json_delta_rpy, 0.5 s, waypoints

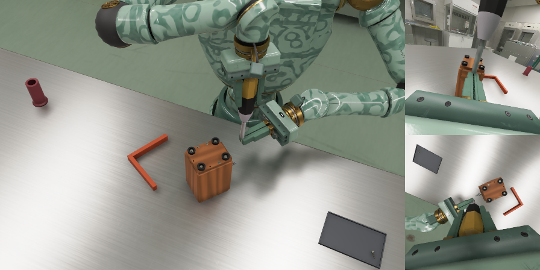R 442 -19 300, 12 5 -99, 39 -92 0, 33. L 433 -13 151, 58 -81 -10, -81 -59 -1, 1. Base. Camera 1066 -32 933, -62 -9 -78, -14 99 0

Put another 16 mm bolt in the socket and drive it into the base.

{"right": {"position": {"x": -0.2, "y": 0.7, "z": 0.5}, "rotation": {"roll": 0.0, "pitch": 0.0, "yaw": -0.1}, "grip": 0.00}, "left": {"position": {"x": 0.2, "y": -1.9, "z": 1.6}, "rotation": {"roll": -4.6, "pitch": -3.4, "yaw": 0.0}, "grip": 0.00}, "base": {"forward": 0.0, "left": -0.2, "turn_left": 0.0}}
